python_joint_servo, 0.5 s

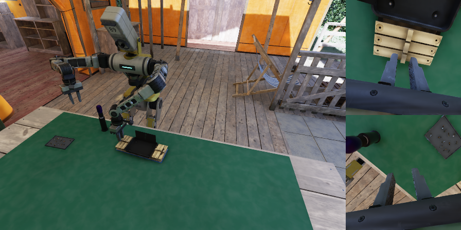R joints 93 54 -81 113 -84 100 -1, 401 -218 252, 0 0 -100, 88 -48 0, 32. L joints 98 18 -127 94 -84 55 160, 433 82 55, 0 0 -100, 100 -3 0, 22. Torso joints 404. Base. Camera 1143 638 852, -78 -23 -59, -30 95 2
right.servo_j([1.617, 0.946, -1.408, 1.975, -1.469, 1.749, -0.024])
right.gripper.move(0.032)
left.servo_j([1.711, 0.322, -2.215, 1.644, -1.466, 0.964, 2.786])
left.gripper.move(0.022)
torso.move(0.404)
base.move(0.000, 0.000, 0.000)

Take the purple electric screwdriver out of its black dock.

right.servo_j([1.600, 1.109, -1.387, 1.957, -1.482, 1.764, -0.208])
right.gripper.move(0.031)
left.servo_j([1.848, 0.306, -2.074, 1.737, -1.359, 1.129, 2.389])
left.gripper.move(0.058)
